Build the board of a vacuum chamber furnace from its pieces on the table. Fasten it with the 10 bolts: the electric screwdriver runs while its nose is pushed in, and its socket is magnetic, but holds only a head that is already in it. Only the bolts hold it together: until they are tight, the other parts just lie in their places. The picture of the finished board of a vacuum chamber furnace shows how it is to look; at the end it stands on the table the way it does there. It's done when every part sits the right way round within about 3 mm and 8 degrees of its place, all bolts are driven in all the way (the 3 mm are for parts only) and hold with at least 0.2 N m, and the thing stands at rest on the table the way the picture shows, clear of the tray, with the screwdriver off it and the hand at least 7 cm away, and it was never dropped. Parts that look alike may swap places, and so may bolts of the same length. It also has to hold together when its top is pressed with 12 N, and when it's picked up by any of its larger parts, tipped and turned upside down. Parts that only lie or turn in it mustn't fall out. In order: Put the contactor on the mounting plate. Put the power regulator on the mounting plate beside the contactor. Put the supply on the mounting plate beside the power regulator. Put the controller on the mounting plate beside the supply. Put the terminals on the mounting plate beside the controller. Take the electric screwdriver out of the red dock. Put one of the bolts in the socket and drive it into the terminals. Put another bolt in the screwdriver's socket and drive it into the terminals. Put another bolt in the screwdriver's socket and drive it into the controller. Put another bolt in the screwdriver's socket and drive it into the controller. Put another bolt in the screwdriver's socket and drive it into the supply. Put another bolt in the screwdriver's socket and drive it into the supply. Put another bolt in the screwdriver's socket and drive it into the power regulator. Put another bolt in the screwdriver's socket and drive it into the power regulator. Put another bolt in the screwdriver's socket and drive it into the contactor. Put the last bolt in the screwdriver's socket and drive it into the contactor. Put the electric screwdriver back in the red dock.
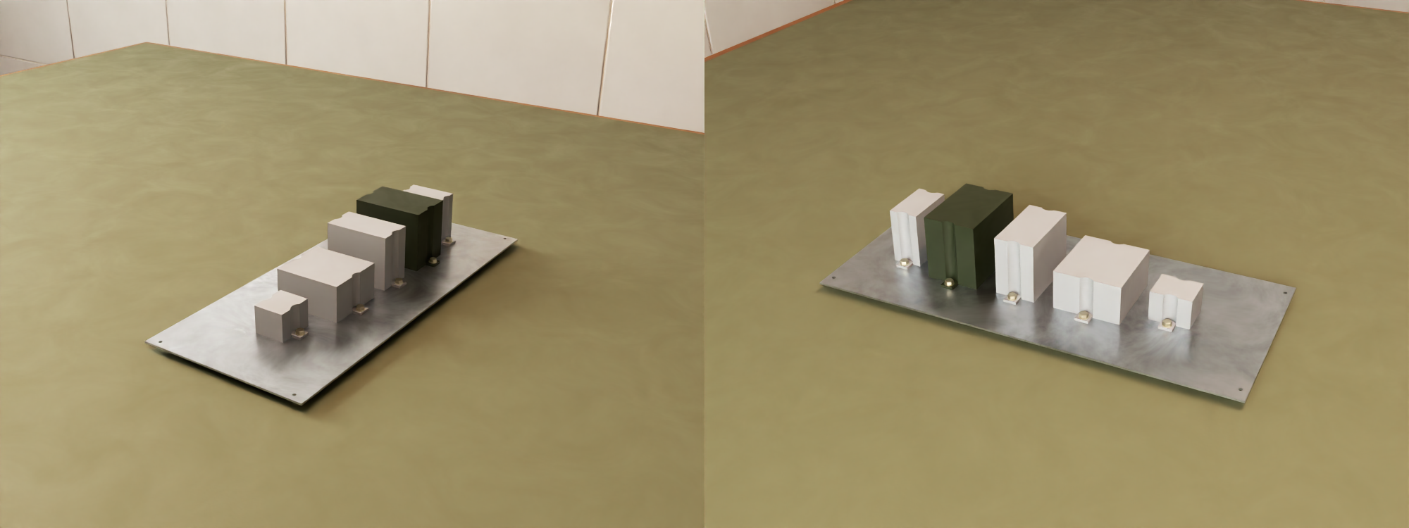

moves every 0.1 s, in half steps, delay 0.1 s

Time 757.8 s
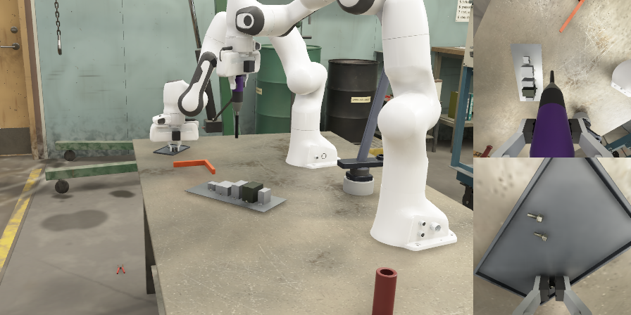C516 R434647779499600497595502531007e510510772 L500566681499600500557500582037e584491598

R488498505
R487498507
R487500507e494504494
R490500505
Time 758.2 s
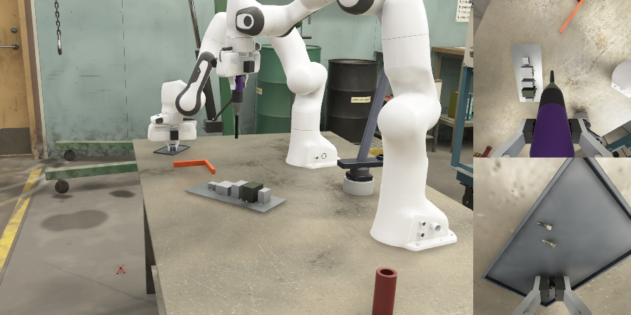C516 R431647781499600497595502531007e509512772 L500566681499600500557500582037e584491598

R492498499
R496500500500502500514
R500500500500500500506
hold
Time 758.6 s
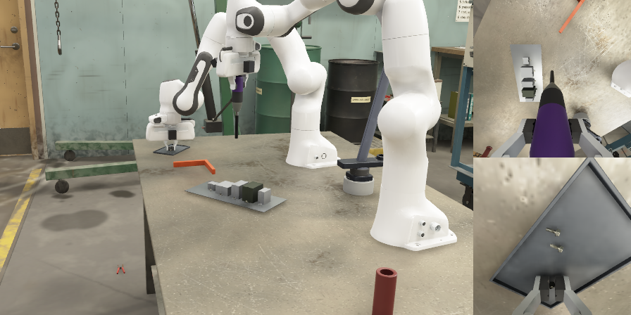C516 R430647781499600496595502530019e508512772 L500566681499600500557500582037e584491598

R500500500
R500500496
R501500492
R503500488
